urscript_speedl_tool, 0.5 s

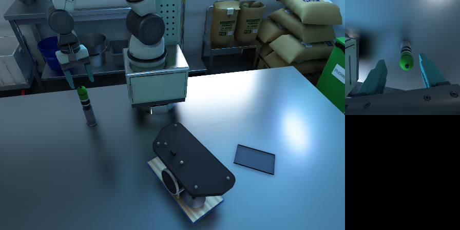R -329 517 713, 5 100 -5, -82 1 -57, 62. Camera 1517, 1 69 72, 100 -2 0

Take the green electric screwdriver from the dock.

speedl(in_tool([-0.040, 0.006, 0.022, -0.02, -0.10, 0.10]), a=5)
rq_move(87)
